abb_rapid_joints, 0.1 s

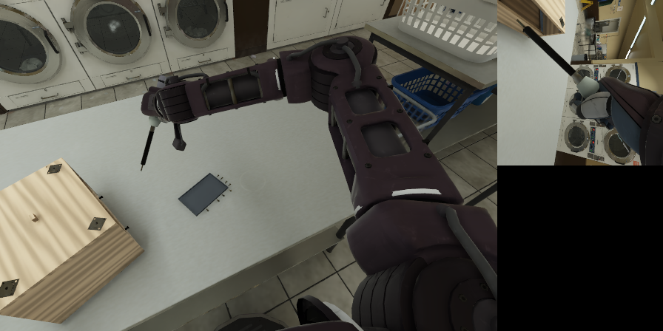R joints 95 31 -107 97 32 -49 30, 636 -55 320, 59 -34 -74, 59 80 10, 0, tips 30 53 86, 16 30 60, 4 28 60, -8 25 56, -18 24 55. Torso joints 749. Base. Head -26 51. Camera 120 -35 704, 56 -27 -78, -44 -90 0
MoveAbsJ [95.1,30.7,-107.0,96.9,32.4,-49.0,29.8], vmax, fine, tool0;
g_MoveTo 0.0;
Set_thumb [29.7,53.0,86.2];
Set_index [16.4,29.6,60.2];
Set_middle [4.5,28.3,59.8];
Set_ring [-7.6,24.5,56.0];
Set_little [-18.0,23.8,55.0];
Set_torso [748.7];
Set_base [0.0,0.0,0.0];
Set_head [-25.8,51.4];

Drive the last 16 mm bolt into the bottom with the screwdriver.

MoveAbsJ [98.0,28.4,-110.2,97.0,23.0,-48.2,27.0], vmax, fine, tool0;
Set_thumb [28.4,55.6,85.2];
Set_index [17.7,38.8,44.3];
Set_middle [4.9,36.4,46.9];
Set_ring [-9.3,35.7,46.3];
Set_little [-18.0,32.9,38.5];
Set_torso [742.3];
Set_base [0.0,-0.2,0.0];
Set_head [-25.7,51.4];
